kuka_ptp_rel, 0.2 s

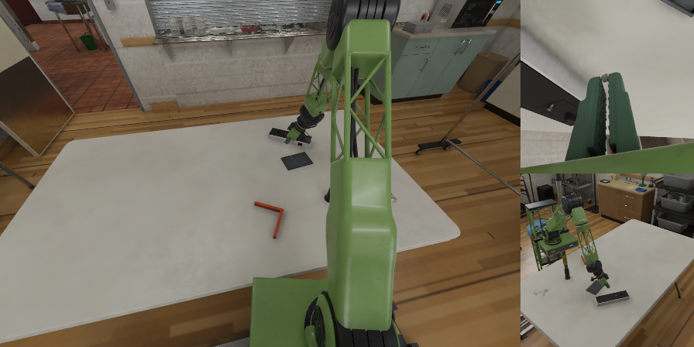R joints 1 46 107 61 27 62, 890 82 45, 22 39 -89, -87 48 0, 6. Torso joints 587. Base. Head 2 48. Camera 19 197 747, 67 2 -74, 3 -100 0

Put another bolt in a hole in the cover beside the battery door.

PTP_REL {A1 -1.79, A2 0.49, A3 -3.65, A4 -15.84, A5 -0.19, A6 16.86}
GRIP(0.0)
